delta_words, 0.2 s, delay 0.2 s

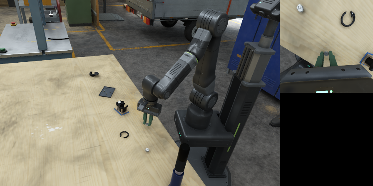R 83 692 803, -1 100 -1, -91 -1 42, 17. Base. Camera 1488, 3 54 84, 100 -6 0

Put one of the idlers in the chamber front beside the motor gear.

R left 53 up 27 away 56 tipnear 1 ccw 15 tipleft 7 close 8
